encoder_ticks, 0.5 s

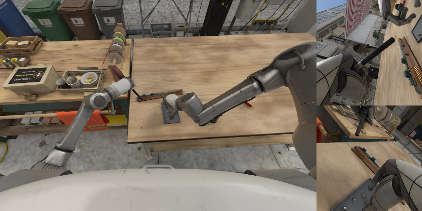R joints 71 45 -118 122 1 -55 107, 486 -58 51, 0 2 -100, 87 49 1, 6, tips 17 35 122, 18 67 123, 6 47 79, -11 44 71. L joints 5 28 -12 102 -115 29 104, 611 156 125, 76 -8 -65, -30 84 -46, 0, tips 23 -68 113, 22 -45 68, 5 -44 69, -11 -41 63. Torso joints 762. Base. Head 0 58. Camera 124 0 686, 53 0 -85, 0 -100 0
2857,2559,703,3442,2065,1422,3271,6,17,35,122,18,67,123,6,47,79,-11,44,71,2105,2363,1906,3213,741,2382,3231,0,23,-68,113,22,-45,68,5,-44,69,-11,-41,63,762,0,0,2048,2048,2708

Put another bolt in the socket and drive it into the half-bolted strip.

2852,2553,691,3449,2059,1409,3256,0,17,37,123,18,64,124,6,46,79,-11,44,72,2148,2377,1906,3127,824,2570,3358,0,24,-71,111,22,-45,67,6,-47,67,-11,-42,61,762,0,0,2048,2048,2708
